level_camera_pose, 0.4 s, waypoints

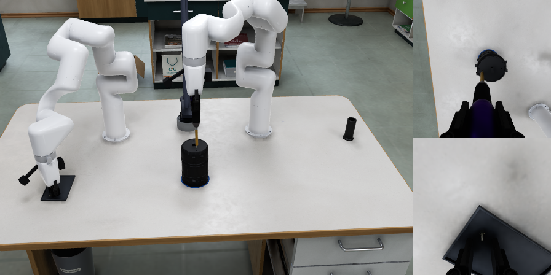R -575 1086 1275, 0 100 0, -58 0 82, 25. L -37 748 1341, 1 100 0, -11 0 99, 35. Camera 1119, 0 56 83, 100 0 0
R356771569500600500442500582025 L491687585501600500489500599035

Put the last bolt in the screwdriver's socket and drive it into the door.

R356773569500600500443500582011 L491687585501600500489500599000
